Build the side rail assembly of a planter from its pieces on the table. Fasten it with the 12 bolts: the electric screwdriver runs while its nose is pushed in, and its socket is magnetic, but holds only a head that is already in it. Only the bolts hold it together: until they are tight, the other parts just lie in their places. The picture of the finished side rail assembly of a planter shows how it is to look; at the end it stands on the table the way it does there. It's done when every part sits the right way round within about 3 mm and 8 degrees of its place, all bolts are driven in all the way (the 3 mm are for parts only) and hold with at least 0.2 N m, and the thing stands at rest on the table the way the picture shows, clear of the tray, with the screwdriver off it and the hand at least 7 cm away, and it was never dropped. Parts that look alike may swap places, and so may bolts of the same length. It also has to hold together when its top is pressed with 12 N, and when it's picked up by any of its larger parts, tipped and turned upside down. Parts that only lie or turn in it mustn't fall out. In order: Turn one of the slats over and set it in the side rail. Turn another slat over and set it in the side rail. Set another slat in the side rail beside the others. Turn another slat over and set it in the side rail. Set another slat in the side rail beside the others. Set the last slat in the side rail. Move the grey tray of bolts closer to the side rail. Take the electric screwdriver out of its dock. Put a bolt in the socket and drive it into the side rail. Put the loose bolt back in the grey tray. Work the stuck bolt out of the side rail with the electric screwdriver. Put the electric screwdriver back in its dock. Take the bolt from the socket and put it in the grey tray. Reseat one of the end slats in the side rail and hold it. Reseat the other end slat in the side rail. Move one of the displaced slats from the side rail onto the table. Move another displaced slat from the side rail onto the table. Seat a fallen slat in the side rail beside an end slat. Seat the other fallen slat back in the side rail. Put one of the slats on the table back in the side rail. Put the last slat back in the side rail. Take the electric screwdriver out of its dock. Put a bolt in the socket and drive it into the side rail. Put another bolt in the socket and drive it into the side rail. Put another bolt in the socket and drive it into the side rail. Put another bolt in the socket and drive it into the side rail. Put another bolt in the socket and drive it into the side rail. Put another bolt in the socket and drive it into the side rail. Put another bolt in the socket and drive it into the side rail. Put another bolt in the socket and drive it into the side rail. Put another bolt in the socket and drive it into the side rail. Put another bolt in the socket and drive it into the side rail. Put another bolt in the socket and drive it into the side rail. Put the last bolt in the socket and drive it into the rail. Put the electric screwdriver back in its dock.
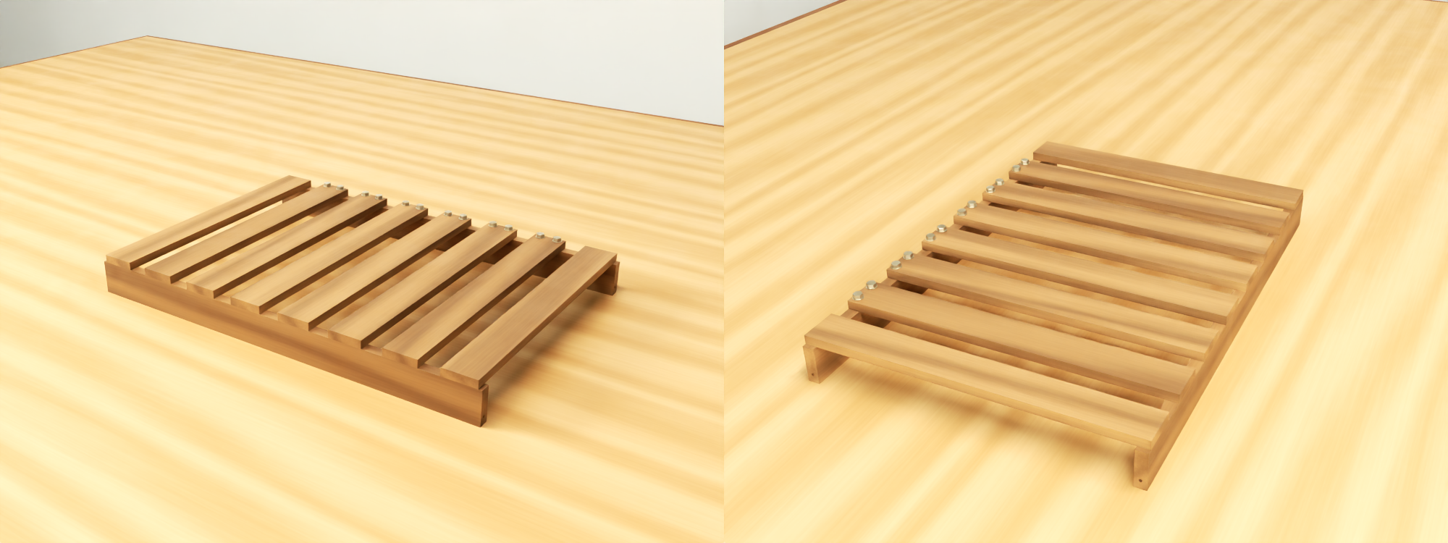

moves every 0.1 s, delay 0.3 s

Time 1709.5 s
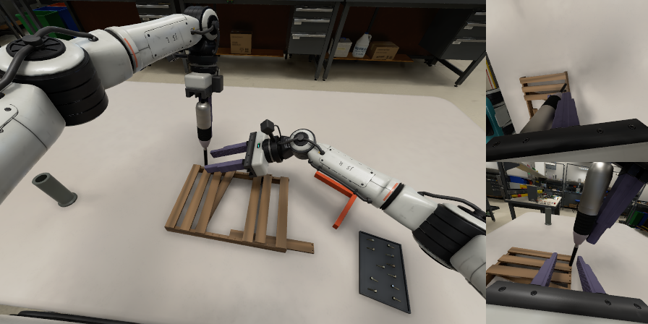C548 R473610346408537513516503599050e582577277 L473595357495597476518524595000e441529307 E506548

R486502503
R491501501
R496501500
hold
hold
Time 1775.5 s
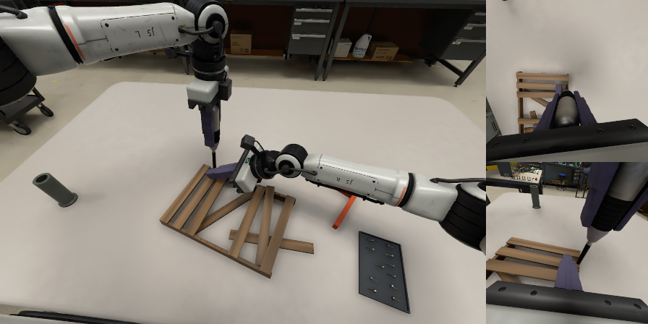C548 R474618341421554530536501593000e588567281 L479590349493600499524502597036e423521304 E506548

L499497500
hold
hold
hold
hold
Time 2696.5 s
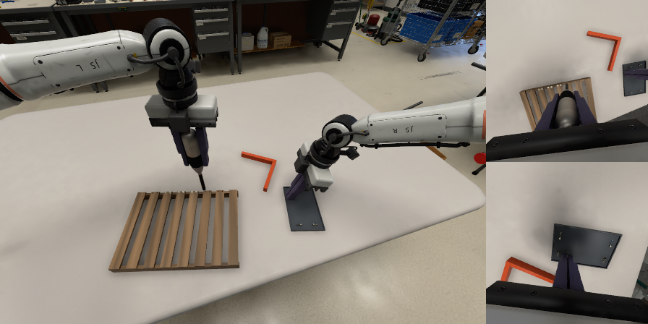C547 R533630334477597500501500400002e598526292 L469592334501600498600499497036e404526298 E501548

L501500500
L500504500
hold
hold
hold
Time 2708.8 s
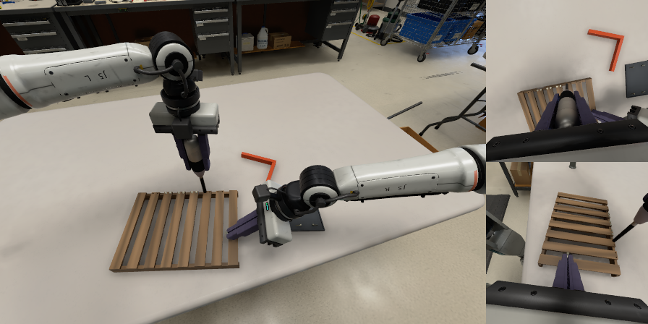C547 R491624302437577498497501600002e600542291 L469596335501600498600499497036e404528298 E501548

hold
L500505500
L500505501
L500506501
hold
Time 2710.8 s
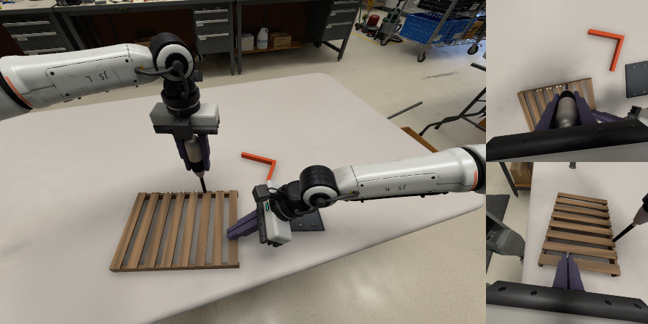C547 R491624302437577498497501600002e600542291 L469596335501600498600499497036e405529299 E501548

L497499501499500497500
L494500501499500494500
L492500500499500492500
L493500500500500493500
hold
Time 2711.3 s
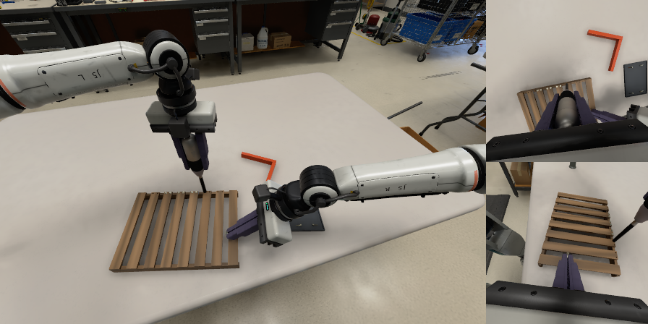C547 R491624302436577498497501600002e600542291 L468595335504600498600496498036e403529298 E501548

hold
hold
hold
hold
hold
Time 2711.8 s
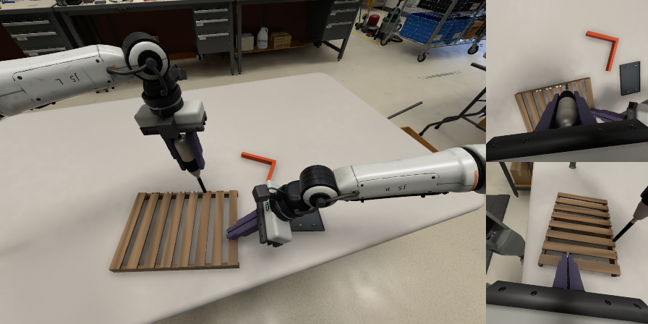C547 R491624302436577498497501600002e600542291 L466595335511599498599489498036e397530294 E501548

hold
L500500501499500499500
hold
hold
hold
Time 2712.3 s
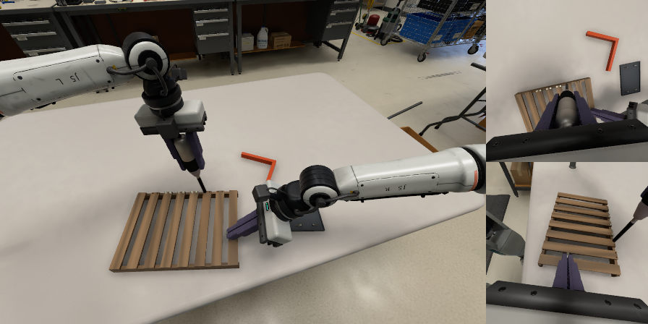C547 R491624302437577498497501600002e600542291 L466595335511599498599489498036e397530294 E501548

hold
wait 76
L499500500499500498500
L495500500499500494500
L490501500499500489500
L486502500499501484500
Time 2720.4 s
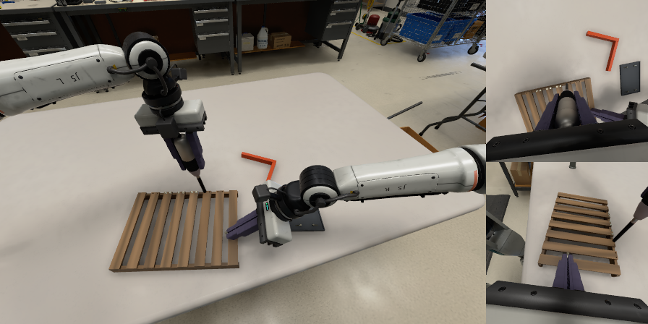C547 R491624302436577498497501600002e600542291 L466595335512599498599488498036e397530294 E501548

L484503500499501483500
L486502500499500485500
R501510500 L491498501498500490500
R501508500 L497493501499500495500
R501506500 L502487504500500497500
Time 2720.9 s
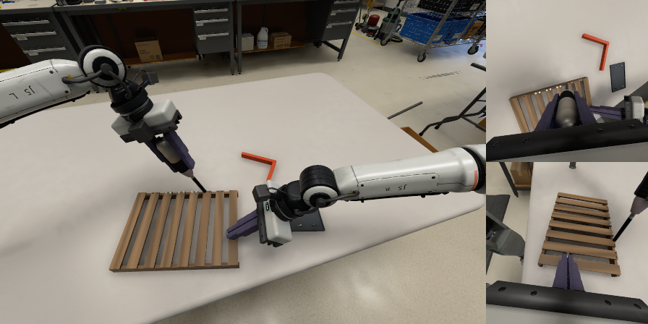C547 R491624302437577498497501600002e600542291 L459597335535594498594465497036e385535285 E501548

R501503500 L506478507500500495500
R502500500 L510472511500499492500
R502497500 L514470515501499489500
R501493500 L515473515501499488500
R500491500 L511480511501499490500
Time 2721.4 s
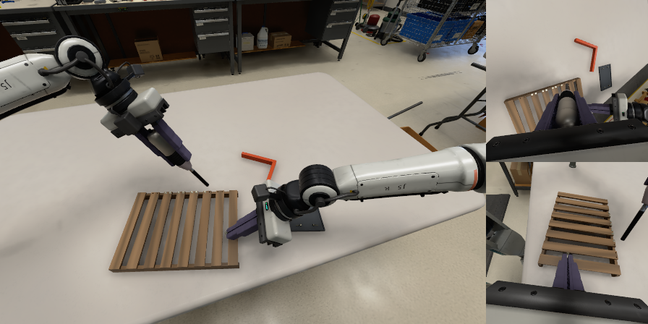C547 R491624302437578498497501600002e600541291 L459591336544590497590456498036e382536281 E501548

R500490504 L506488507501500494500
R500489512500500501500 L502494503
R500489522500501503500
R500491531500501504500
R500494538500501504500
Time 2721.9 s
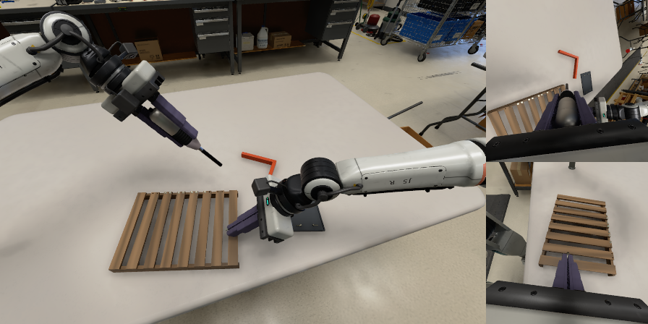C547 R491620303438578497498501600002e601539291 L466578342560580499580440498036e383536283 E501548

R500496542500502505500
R499497544501502505500
R498497545501502505500
R498497544500502505500 L500499500
R499497540500502505500
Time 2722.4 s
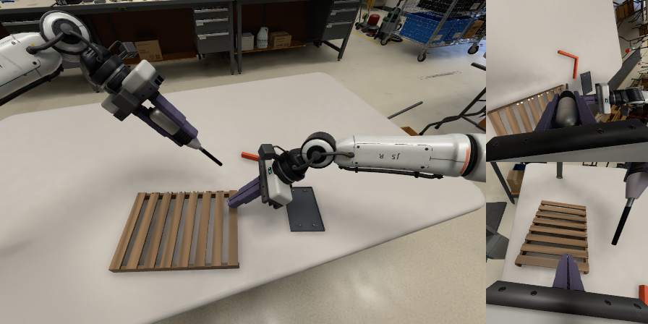C547 R491616322432573498500502600002e600543290 L466579343560580499580440498036e383536283 E501548

R498495532501502504500
R496493522
R496493513501501501500
R496494506
R498496502
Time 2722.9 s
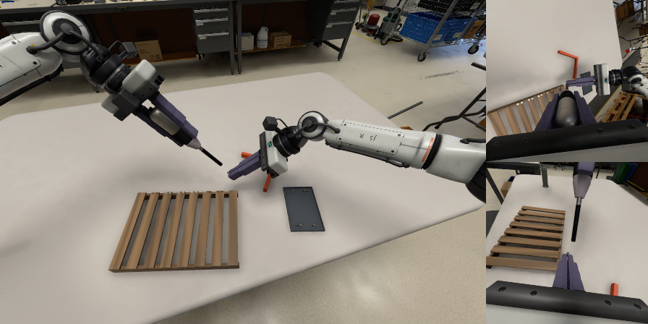C547 R490614343426567500502502600002e593551293 L466579343560580499580440498036e383536283 E501548

hold
hold
hold
hold
hold
hold
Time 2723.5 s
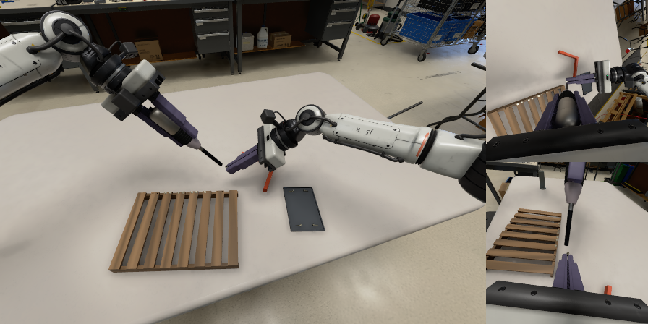C547 R488611346425566501503501600002e591550294 L466579343560580499580440498036e383536283 E501548

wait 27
R499499499
R498497498
R496494496
R496492495
R496493496
R497495498
R497497499
R498497499
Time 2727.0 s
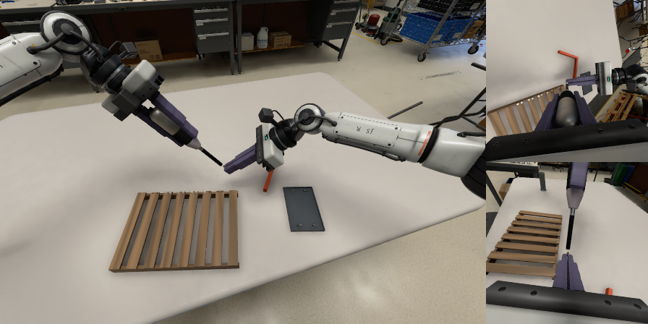C547 R487609344425566501503501600002e592549294 L466579343560580499580440498036e383536283 E501548

R499497500500500499500e498494503
R498498500500500498500
R498499500500500496500
R499499499500500493500
R499499499499500490500
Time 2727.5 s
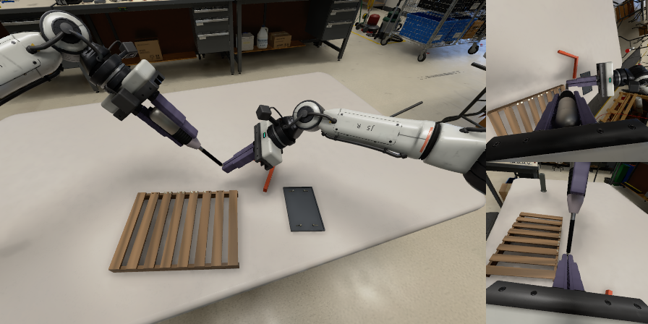C547 R486607344426567501503501600002e591547295 L466578343560580498580440498036e383536283 E501548

R500498500499499488500
R501498500500499487500
R501498500500500487500
R500498500500500492500
R500499500500500498500
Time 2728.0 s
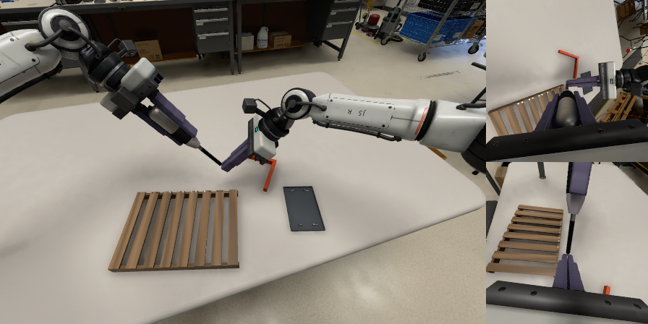C547 R486606344438578500503502600002e585538298 L465578343559581498581441498036e384536283 E501548

hold
hold
hold
hold
R499499500
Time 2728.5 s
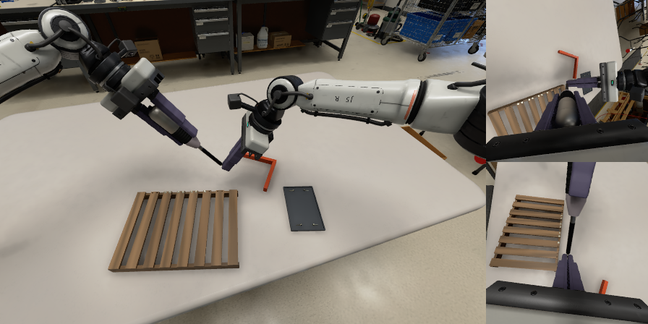C547 R487606344448586500503501600002e580532300 L466578343559580498580441498036e384536283 E501548

hold
L501500500503503499500
R500500500 L501500500508510499500
R500500499 L501500499512517499500
L501500499515521499500
L501499500517522499500
R500499500 L501499500517523499500e500500500
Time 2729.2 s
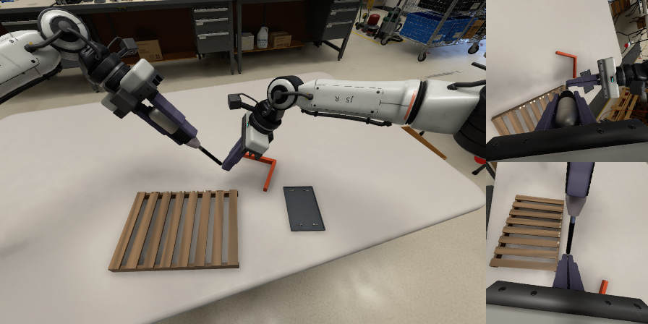C547 R487606344448586501503501600002e580532300 L465578343559580499580441489036e383536283 E501548

L500499501518525499500
L500499501518526499500
R500500499 L500499500518525499500
L500499500518524499500
R500499500 L500498501516521499500
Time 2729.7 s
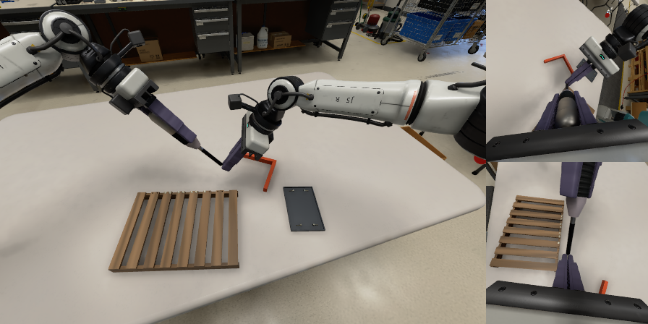C547 R486606344448585501503501600000e580533300 L465579342559581498561454435036e384538283 E501548

R500499500 L500499501510514499500
hold
L500499500497495500500
R500499500 L501498500494491500500
hold
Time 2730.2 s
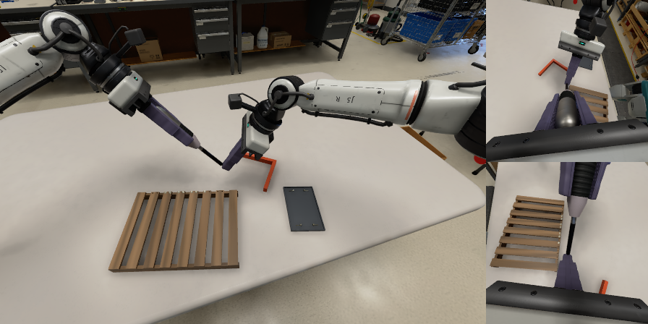C547 R487606344448585500503501600000e580532300 L465579343559581497532474409036e384539283 E501548

L500499500
hold
hold
hold
hold
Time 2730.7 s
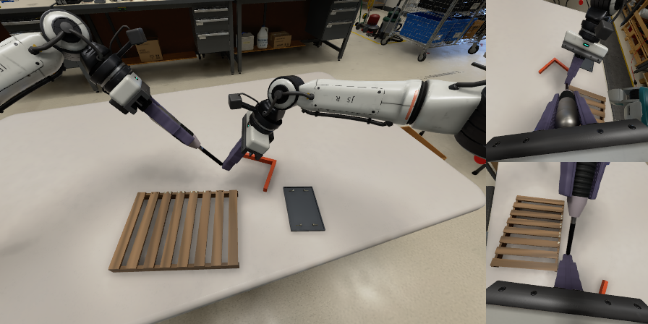C547 R487606344448585500503501600000e580532300 L465579343559581497539469413036e384539284 E501548

hold
hold
hold
hold
hold
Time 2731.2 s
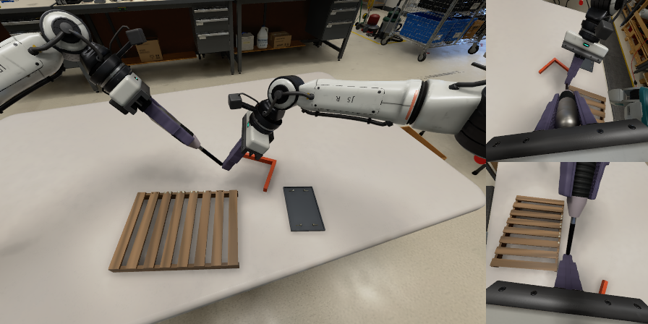C547 R487606344448585500503501600000e580532300 L465579343559581498539469413036e384539284 E501548

hold
hold
hold
hold
hold
hold
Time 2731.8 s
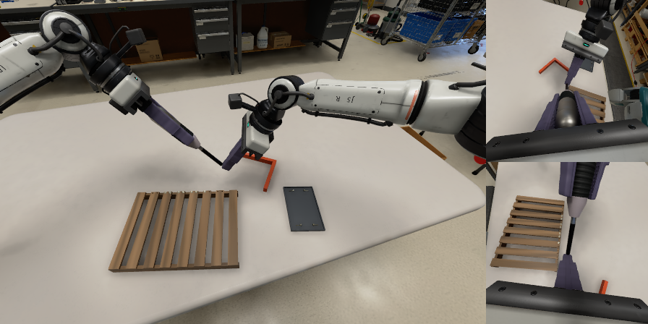C547 R487606344448585500503501600000e580532300 L465579343559581497539469413036e384539283 E501548

hold
hold
R500501500500500500525
L500500500
L500499500
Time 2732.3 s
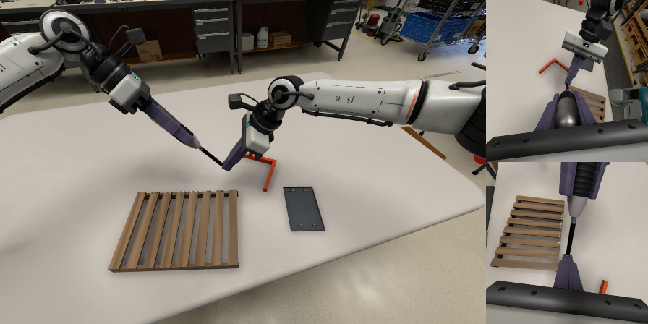C547 R487606344448585501503501600000e580532300 L465579343559581497539468413036e384539284 E501548

hold
R500500500
hold
R501499500
R505498499
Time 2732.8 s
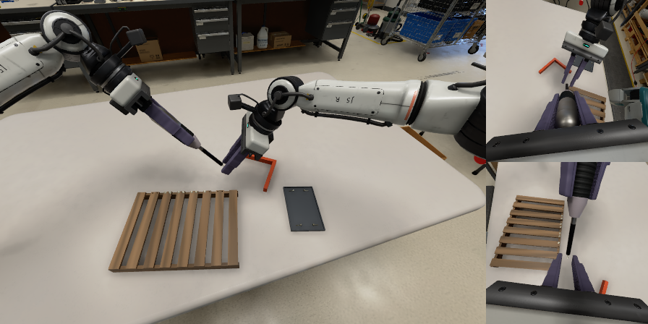C547 R487606344448585500503501600025e580533300 L465579343559581497539469413036e384539284 E501548

R513497497500500499475 L500499499499499500500
R524499493500500496500 L501500498498496502500
R534503488500500494500 L502501497496493505500
R543509480500499491500e525487489 L504502495493489509500
R548513475500499489500 L506503494491485512500e509487509
